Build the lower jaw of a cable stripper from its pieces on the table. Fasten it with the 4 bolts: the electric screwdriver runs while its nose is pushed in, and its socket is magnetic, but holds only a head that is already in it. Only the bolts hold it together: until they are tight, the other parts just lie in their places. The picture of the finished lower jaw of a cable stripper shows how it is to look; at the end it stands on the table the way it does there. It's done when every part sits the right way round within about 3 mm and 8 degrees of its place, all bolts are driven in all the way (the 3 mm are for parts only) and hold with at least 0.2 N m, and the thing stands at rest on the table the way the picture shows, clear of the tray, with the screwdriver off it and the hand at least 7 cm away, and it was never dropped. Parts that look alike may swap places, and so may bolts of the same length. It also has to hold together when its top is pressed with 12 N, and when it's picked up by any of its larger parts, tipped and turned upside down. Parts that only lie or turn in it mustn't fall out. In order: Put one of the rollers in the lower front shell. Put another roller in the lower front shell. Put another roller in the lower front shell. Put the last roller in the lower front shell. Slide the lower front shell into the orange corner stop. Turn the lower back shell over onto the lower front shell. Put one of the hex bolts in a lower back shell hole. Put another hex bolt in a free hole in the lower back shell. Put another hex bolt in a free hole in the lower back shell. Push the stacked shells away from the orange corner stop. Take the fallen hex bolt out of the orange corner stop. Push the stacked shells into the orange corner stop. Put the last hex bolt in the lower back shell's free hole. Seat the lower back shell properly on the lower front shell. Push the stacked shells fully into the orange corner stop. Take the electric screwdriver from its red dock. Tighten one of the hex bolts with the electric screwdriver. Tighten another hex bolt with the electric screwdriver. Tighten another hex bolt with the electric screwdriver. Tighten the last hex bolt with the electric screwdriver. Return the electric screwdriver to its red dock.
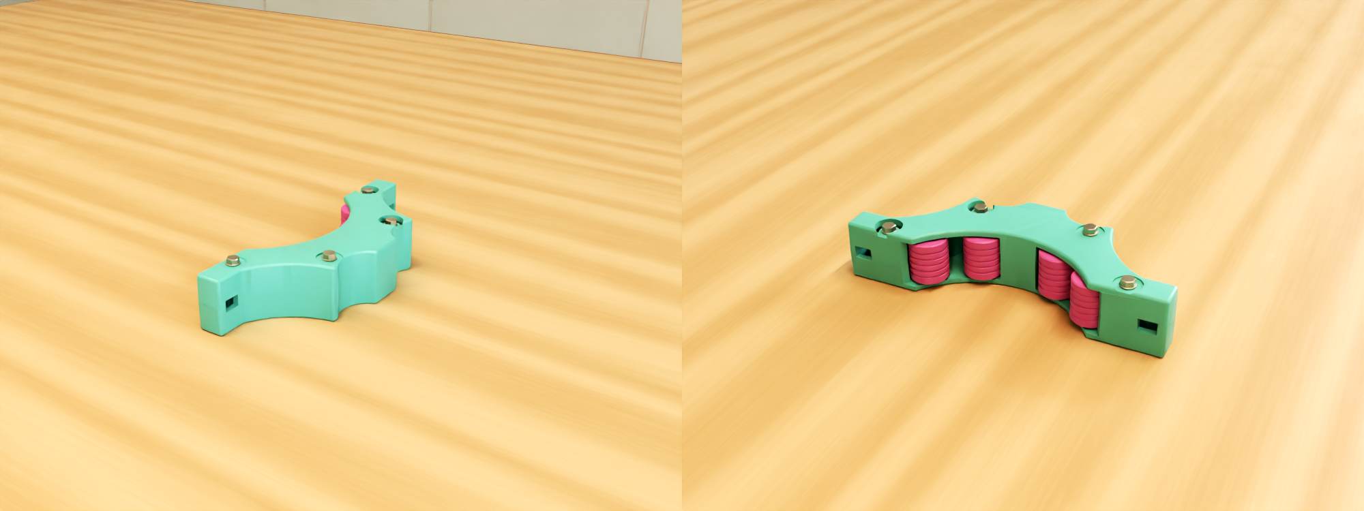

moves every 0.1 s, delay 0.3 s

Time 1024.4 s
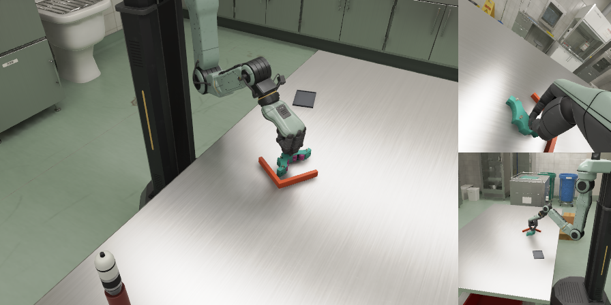C538 R541683484502600498565497424000t519550646i523563648m508554576r487552568e476667570

hold
hold
hold
hold
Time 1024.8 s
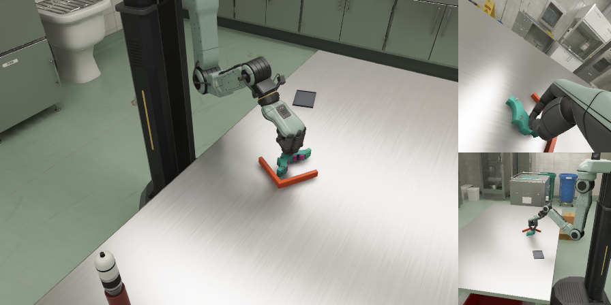C538 R541683484502600498565497424000t519550646i523563648m508554576r487552568e476667570

hold
hold
hold
hold
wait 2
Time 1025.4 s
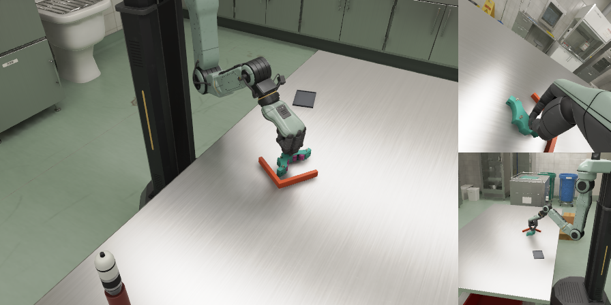C538 R541684484502600498565497424000t519550646i523563647m508554576r487552568e476667570

hold
hold
hold
hold
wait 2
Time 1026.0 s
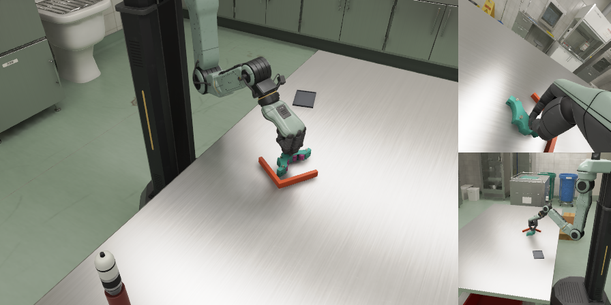C538 R541684484502600498565497424000t519550646i523563648m508554576r487552568e476667570

hold
hold
hold
hold
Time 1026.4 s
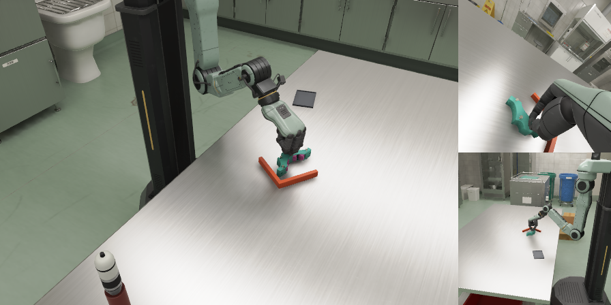C538 R541683484502600498565497424000t519550646i523563648m508554576r487552568e476667570

hold
hold
hold
R500502500
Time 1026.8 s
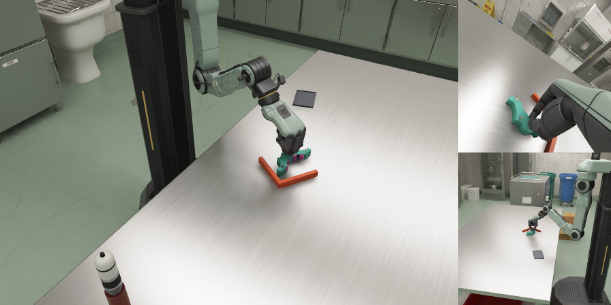C538 R541684484502600498565497424000t519550646i523563647m508554576r487552568e476667570

hold
R500501500
R500501501
hold
